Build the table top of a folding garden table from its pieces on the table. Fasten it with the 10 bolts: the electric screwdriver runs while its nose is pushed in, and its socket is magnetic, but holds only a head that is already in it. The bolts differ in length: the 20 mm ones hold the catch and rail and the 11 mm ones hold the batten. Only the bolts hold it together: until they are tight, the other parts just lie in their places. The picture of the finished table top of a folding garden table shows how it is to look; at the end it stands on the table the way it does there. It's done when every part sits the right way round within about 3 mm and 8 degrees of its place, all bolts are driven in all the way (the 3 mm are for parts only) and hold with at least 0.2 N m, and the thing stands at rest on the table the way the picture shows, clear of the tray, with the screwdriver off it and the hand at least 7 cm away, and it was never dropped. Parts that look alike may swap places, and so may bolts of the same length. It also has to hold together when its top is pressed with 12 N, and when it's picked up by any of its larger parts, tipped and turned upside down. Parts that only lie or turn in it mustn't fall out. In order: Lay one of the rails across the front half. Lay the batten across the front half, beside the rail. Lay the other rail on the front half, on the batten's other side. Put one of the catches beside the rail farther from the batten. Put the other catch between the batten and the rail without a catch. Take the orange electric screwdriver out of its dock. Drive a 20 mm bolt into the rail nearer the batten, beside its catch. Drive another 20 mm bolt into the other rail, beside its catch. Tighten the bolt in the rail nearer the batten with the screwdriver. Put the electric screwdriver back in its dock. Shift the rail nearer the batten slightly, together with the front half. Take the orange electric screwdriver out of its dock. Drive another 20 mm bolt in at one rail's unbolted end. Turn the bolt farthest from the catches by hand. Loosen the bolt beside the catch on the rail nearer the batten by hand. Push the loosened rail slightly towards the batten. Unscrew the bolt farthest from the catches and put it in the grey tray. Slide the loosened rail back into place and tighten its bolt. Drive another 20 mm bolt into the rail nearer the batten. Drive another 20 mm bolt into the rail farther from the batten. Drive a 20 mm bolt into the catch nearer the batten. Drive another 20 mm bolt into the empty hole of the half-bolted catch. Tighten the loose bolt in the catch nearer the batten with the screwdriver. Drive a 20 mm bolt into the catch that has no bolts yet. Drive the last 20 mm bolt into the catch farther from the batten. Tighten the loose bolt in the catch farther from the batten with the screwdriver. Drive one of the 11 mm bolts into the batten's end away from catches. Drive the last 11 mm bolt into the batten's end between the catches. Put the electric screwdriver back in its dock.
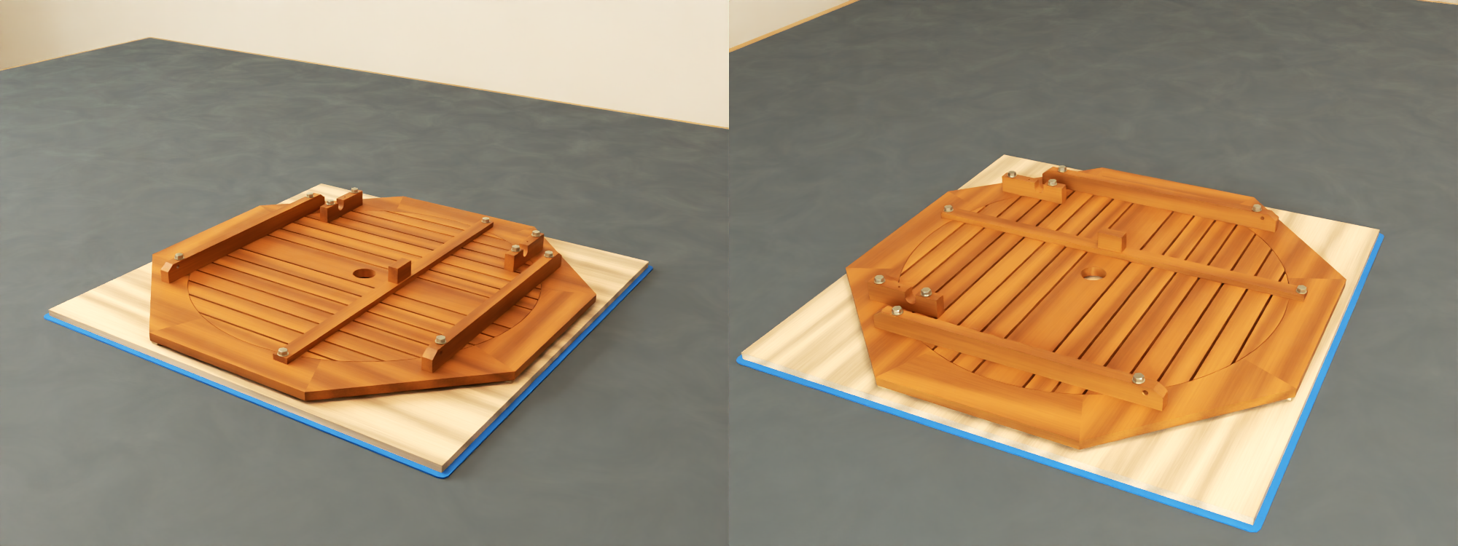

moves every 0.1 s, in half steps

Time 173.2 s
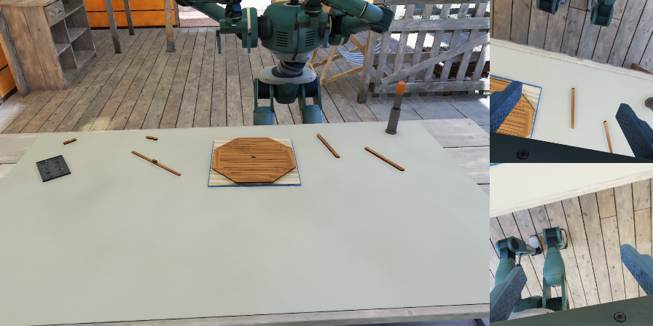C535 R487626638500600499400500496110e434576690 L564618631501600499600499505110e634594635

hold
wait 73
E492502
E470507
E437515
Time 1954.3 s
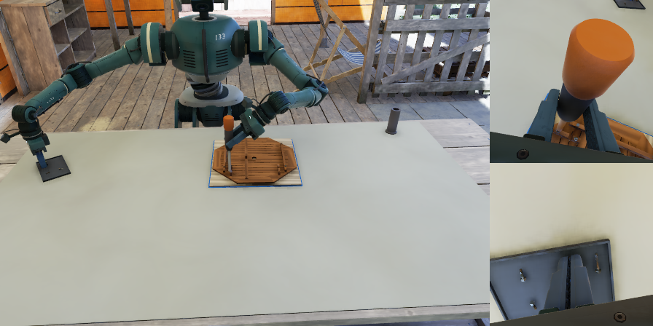C535 R307702543499600499441500580002e331639614 L483664520422560484479498598029e567651591

hold
L502512498
hold
hold
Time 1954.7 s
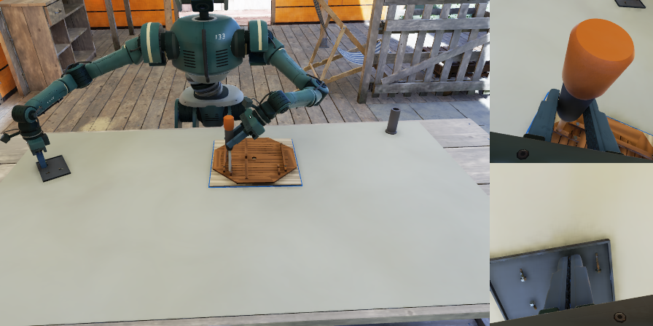C535 R307702543499600499441500580002e331639614 L484664520422560484478498598029e567651591

hold
hold
hold
hold
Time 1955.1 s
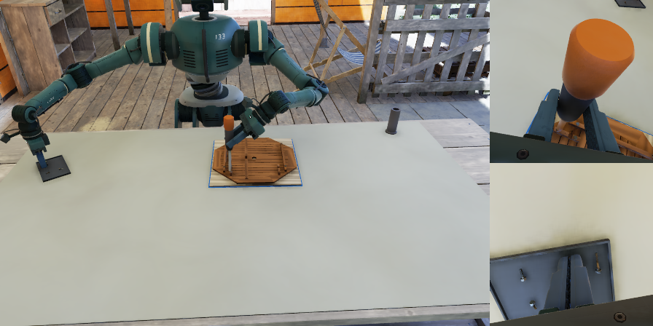C535 R307702543499600499441500580002e331639614 L484664520422560484478498598029e567651592

hold
hold
hold
hold
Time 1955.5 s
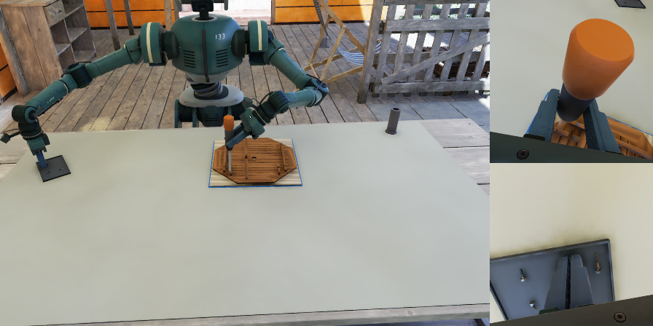C535 R307702543499600499441500580002e331639614 L483664521422560484478498598029e567651592

hold
hold
hold
hold
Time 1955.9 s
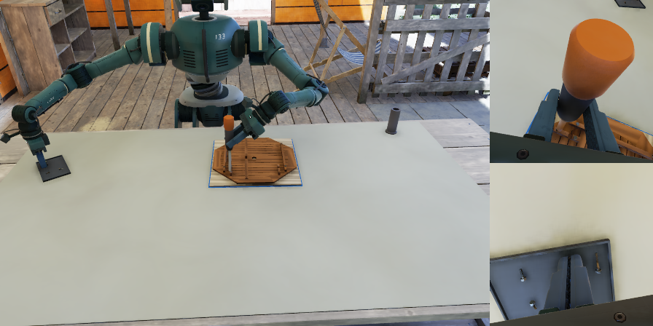C535 R307702543499600499441500580002e331639614 L484664521422560484478498598029e567651592

hold
L502512494
hold
hold
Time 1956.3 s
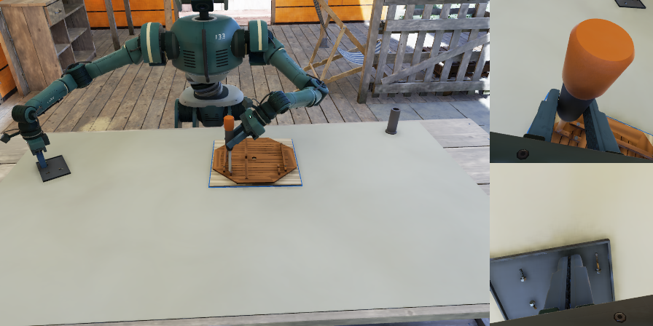C535 R307702543499600499441500580002e331639614 L484665520422560484478498598029e567651591

L504512498
L506512496
L502512500
L500512502
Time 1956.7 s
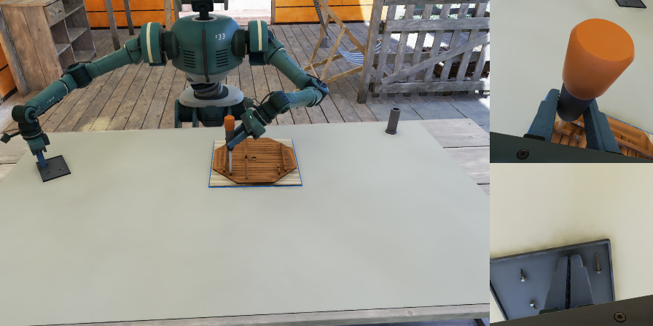C535 R307702543499600499441500580002e331639614 L484665520422560483478499598029e567651592

hold
L498512502
L496512502
hold
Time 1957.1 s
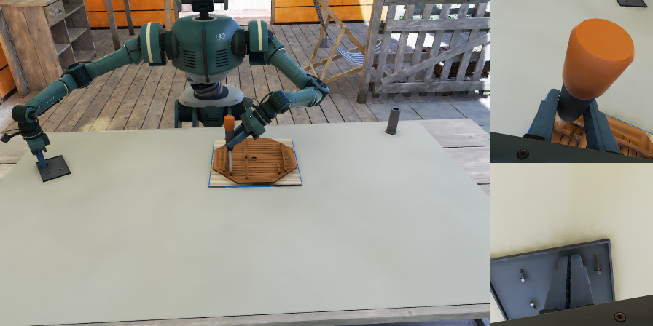C535 R307702543499600499441500580002e331639614 L484665520422561483478500598029e567651592

L496512500
hold
L490510502
L494510498
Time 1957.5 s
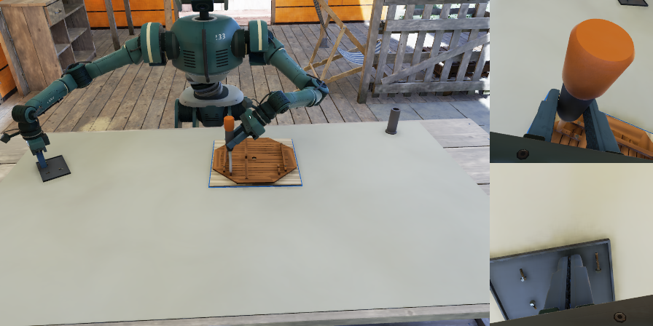C535 R307702543499600499441500580002e331639614 L484665520423562483478499598029e567651591

L498512496
hold
L498510498
L498510500
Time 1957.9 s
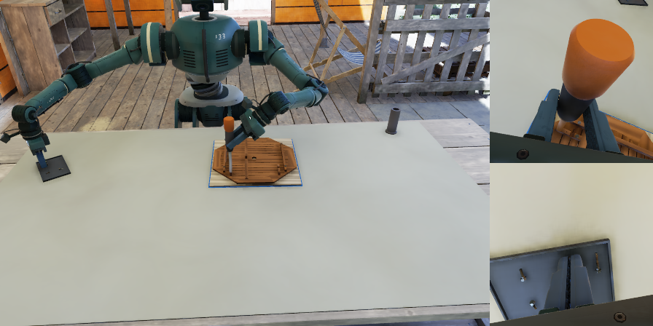C535 R307702543499600499441500580002e331639614 L484665520423562484478498598029e567651591

hold
L498510500
hold
L498510500
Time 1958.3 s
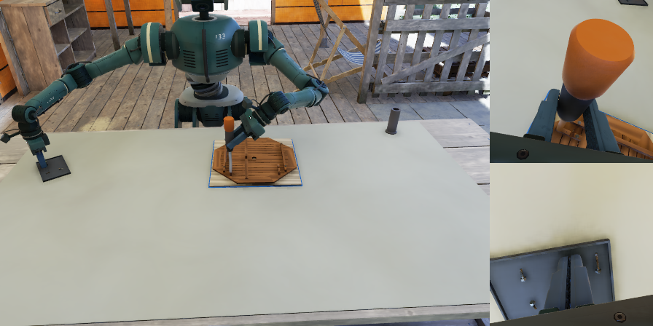C535 R307702543499600499441500580002e331639614 L484665520423561484478499598029e567651591

hold
hold
L498512500
hold
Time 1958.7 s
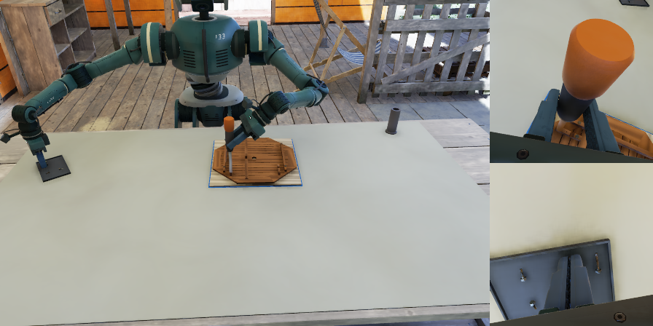C535 R307702543499600499441500580002e331639614 L484666520423561483477499597029e567651592

hold
hold
hold
hold
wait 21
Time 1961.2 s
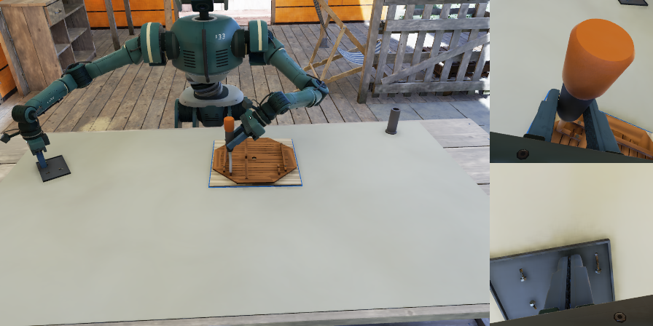C535 R307702543499600499441500580002e331639614 L484666520423561483478499598029e567651592

hold
hold
hold
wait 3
R500496500 L498506500
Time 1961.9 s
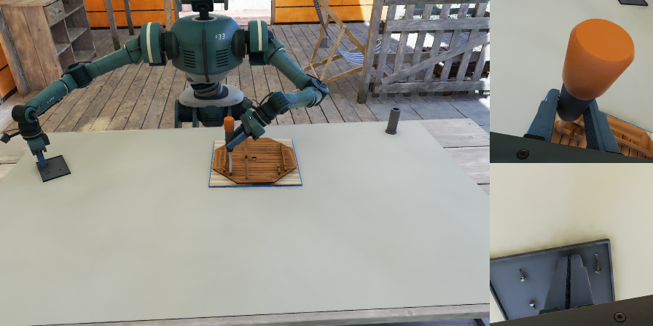C535 R307702543499600499441500580002e331639614 L484666520423561483478499598029e567651592

R500488500 L498498500
R504476498498500498500 L498484500
R516462499496500494500 L496464500
R536452500492500490500 L488440505
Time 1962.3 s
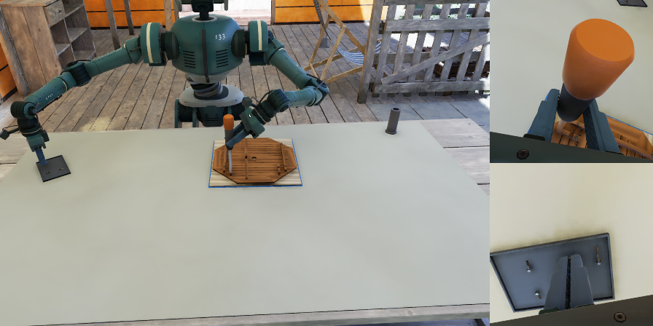C535 R308697543501600498441502580002e330637615 L483662520423561483478499598029e567649591

R560454501489500481500 L475436513
R580462500487502475500 L461442520
R594470498487502471500 L445452527
R604476501488504467500 L434458533
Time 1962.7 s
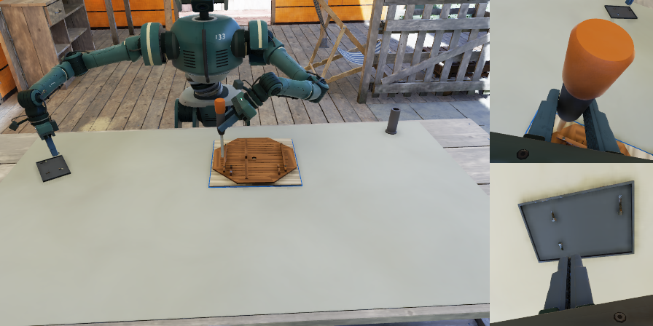C535 R325688543517598489443519580002e326628622 L475650524423561483478499598029e565645586

R610482501488504465500 L426462537
R610482501490506463500 L422466540
R608482503494506462500 L420466542
R604482503496506462500 L424468542
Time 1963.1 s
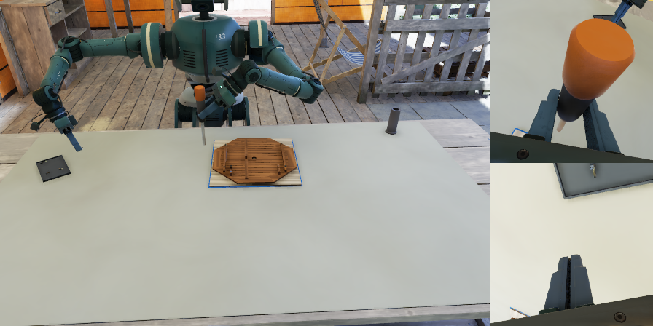C535 R348684543541589481454538580002e325614625 L458642533423561483478499598029e558643579

R604484503498508462500 L430470539
R606484503502508462500 L443476529
R608484503504508460500 L461482520
R606484501506508460500 L477490511
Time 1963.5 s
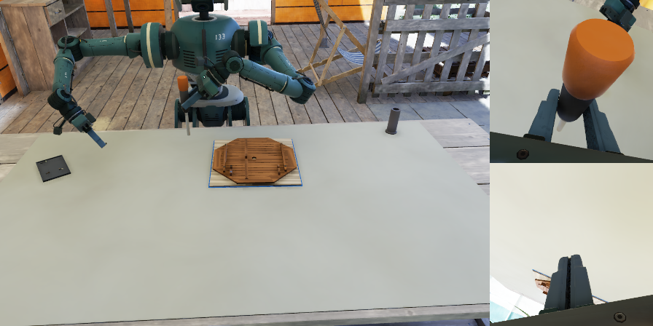C535 R372681544563575479471548583002e325616626 L446637539423562483478499598029e550640574

R604486501510508460500 L492496506
R602486503514508461500
R602488507516508463500
R602490507518508463500
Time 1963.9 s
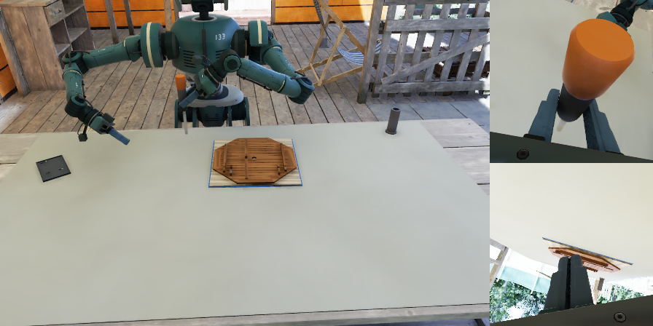C535 R395678545581556481490545589002e327631625 L445637540423561483478499598029e549640573

R602488503520506463500
R602488503522506463500
R602488503526506463500
R602490503528506463500
